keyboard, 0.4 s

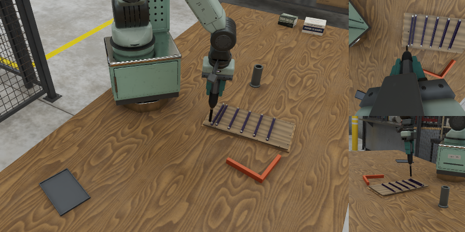R 139 625 871, -1 99 16, 99 3 -14, 30. Camera 809, 1 65 76, 100 -1 0

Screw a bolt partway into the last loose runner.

> a1 f1 s13 i4 q10 l1 x30
